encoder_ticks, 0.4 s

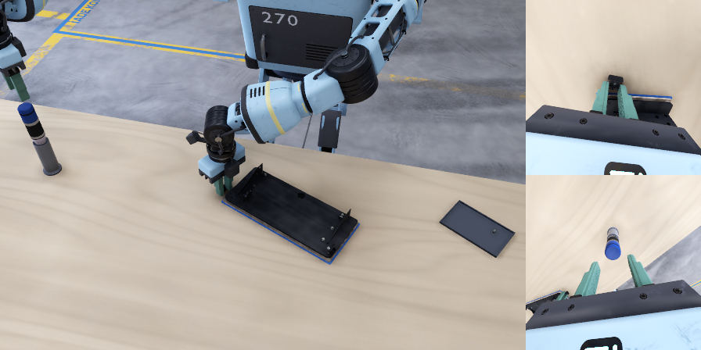R joints 102 72 -67 73 -96 103 -146, 475 -590 263, -1 2 -100, -56 -83 0, 50. L joints 101 -13 -113 63 90 -66 136, 450 -118 18, 0 -1 -100, -85 53 0, 18. Torso joints 445. Base. Camera 1260 165 959, -67 -15 -72, -22 97 1
3209,2873,1285,2884,958,3218,385,50,3196,1905,757,2763,3070,1295,3594,18,445,0,0,2048

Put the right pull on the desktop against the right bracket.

3182,2882,1295,2950,1017,3221,510,50,3224,1933,779,2818,3073,1286,3627,14,445,0,0,2048
